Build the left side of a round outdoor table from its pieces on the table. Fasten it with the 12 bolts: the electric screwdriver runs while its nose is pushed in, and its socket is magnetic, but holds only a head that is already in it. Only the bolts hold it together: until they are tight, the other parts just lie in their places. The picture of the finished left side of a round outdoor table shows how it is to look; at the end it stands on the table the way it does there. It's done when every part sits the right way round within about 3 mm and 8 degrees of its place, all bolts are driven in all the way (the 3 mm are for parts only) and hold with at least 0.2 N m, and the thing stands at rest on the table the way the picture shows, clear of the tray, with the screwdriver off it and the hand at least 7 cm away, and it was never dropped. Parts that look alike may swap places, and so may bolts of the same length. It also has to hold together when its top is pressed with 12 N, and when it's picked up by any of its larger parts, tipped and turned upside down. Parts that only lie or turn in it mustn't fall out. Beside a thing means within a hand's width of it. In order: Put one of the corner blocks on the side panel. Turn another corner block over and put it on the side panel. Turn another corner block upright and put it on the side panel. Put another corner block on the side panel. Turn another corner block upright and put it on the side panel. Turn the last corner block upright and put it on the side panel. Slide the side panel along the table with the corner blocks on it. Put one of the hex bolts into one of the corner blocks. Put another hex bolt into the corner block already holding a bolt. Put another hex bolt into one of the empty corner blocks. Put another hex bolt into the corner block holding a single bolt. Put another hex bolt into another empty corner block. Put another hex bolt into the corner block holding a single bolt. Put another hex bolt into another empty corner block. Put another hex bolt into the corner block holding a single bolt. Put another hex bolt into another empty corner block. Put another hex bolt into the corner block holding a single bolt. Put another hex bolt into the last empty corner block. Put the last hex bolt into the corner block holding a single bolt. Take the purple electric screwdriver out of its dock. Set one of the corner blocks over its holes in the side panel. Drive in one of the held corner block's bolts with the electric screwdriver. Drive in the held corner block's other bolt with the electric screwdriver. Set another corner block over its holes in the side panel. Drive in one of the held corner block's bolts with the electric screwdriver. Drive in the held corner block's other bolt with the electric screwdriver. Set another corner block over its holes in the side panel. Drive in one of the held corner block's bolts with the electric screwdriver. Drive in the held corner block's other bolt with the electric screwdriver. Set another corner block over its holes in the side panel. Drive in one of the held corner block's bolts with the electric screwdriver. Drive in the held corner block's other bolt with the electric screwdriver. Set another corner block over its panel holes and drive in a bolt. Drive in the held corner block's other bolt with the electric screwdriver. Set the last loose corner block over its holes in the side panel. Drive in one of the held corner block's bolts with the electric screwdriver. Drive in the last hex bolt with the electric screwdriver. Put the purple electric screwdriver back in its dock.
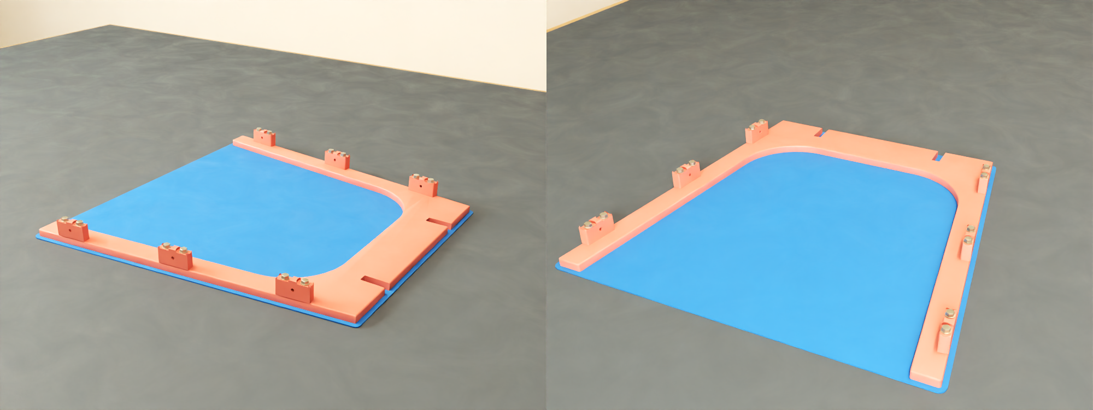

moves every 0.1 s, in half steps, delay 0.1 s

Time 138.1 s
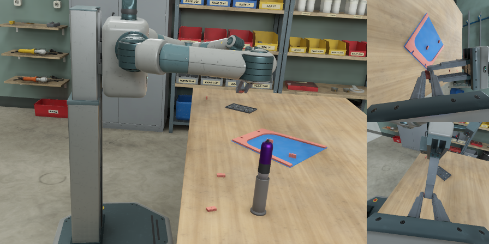C518 R571609698491571570599500512028e558556568 L571610698508570429509429430015e508584804

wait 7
L499498498501500498514
L499498498501500498512
hold
hold
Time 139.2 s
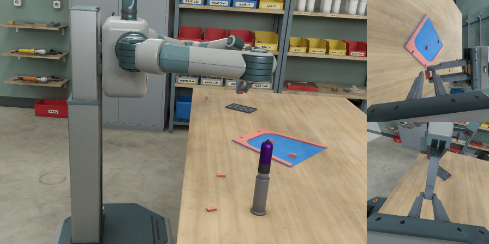C518 R571609698491571570599500512028e558556568 L571610698508570429508429430027e508584804

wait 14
L498498499
L497494505
L495486511
R499500498500502500500e499496502 L494474523
R500502492498502501500 L493464535502500501500e489476518
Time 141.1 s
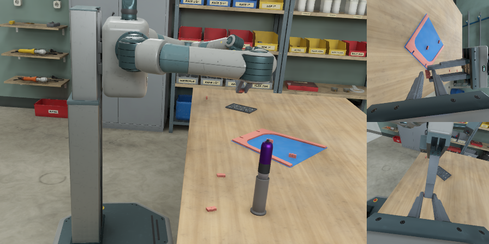C518 R571609698491571570599500512028e558556568 L571609699508570429508429430027e507584804

R504508476491506504500 L489462555503496505500
R511516457484510506500 L487464571506492510507
R518532432471516509500 L481480588510484515500
R526544410462522511500 L477494602515478523500
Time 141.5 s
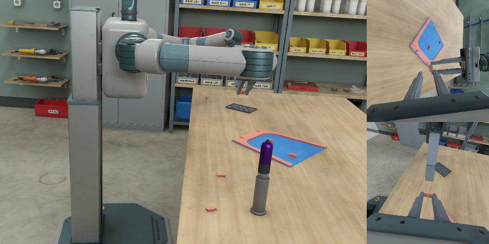C518 R572611694492575566600503508028e558553568 L569603709508572431512431429034e504579809

R534550389453526512500 L472510615518472527500
R537554377449530513500 L469522622521466530500
R538554372447534511500 L468528628523462531500e440468538
R537556369446536508500 L467530630523460529500
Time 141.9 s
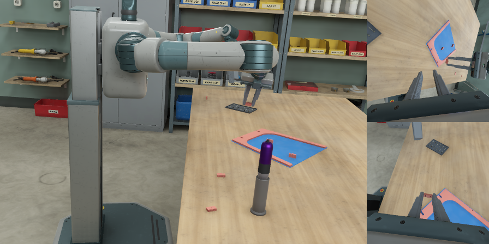C518 R578620676495589546599510492028e556547565 L565605728507579440534441427034e495574815

R536556371445536506500 L467532630523460529500
R536558371445536504500 L465532629524460527500
R533558385452534502500 L465530629524458527500
R529562400459530499500e508494525 L465530629524458525500
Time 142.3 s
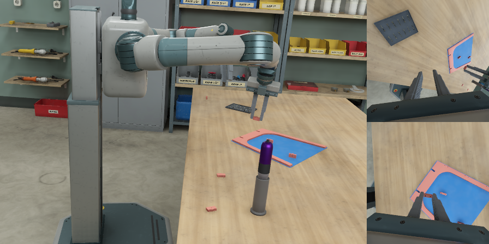C518 R585630655498598518595508468028e556541566 L560611750506588452560458431034e484570821

R520566425469522498500 L466528628525456523500
R514570448478514496500 L466528628525456521500
R508564471 L465528629526454519500e454480517
R502556486494504498500 L467528630526454517500
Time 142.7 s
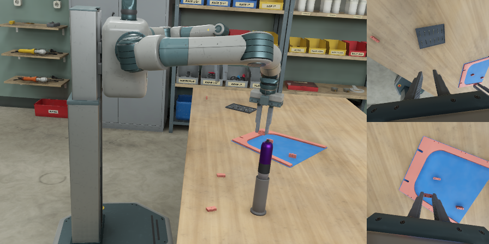C518 R589641643500600501590500456028e557542569 L555616771504594466580476445034e474567825

R499538496 L467526630527454515500
R499522498 L465526631527454514500
L465528631526454511500
L465528631526452511500
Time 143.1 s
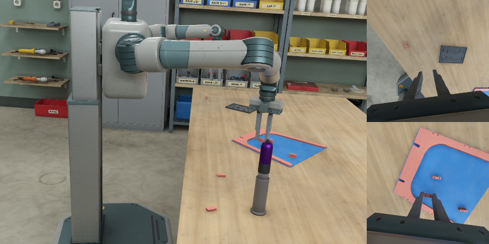C518 R589647643500600499589499455028e558546571 L549621793503598481594491466034e466564828

L468526622525454509500
L471522610523460506500
L477516587520468503500
L483510564516476502500
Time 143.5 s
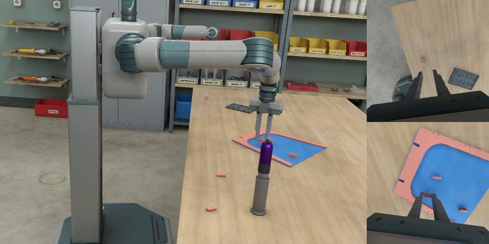C518 R589648643500600499589499455028e558547571 L544626813501600494599499490034e459564829

L490506539
hold
L497500505502498501500
hold
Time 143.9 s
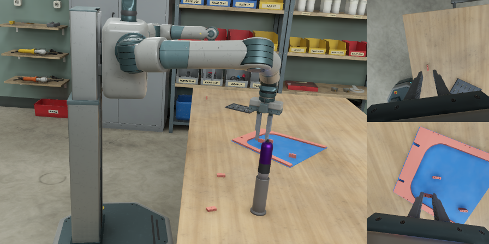C518 R589648643500600499589499455028e558547571 L543627820500600499600500498034e457564829

hold
L499496498
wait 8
R498500499
R498504499
R498508499
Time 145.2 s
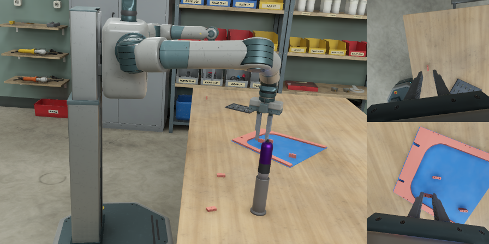C518 R589648643500600499589499455028e558547571 L543627820500600499600500498034e457564829

R499510498
R499510498
R499510498
R498510499
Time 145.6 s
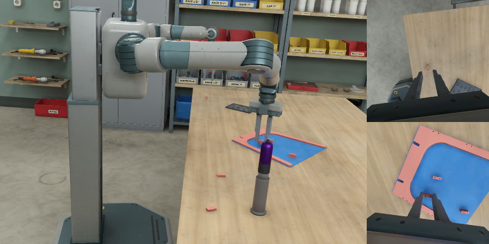C518 R589650643500600499589500455028e558548571 L543627820500600499600500498034e457564829

R498508499502500499500
R498506499
R499504498
hold
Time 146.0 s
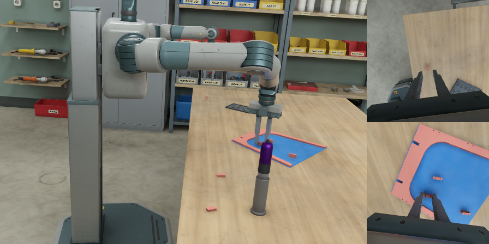C518 R589651643501600500589499455028e558549571 L543627820500600499600500498034e457564829

R499502498
R499502498
R499504498
hold
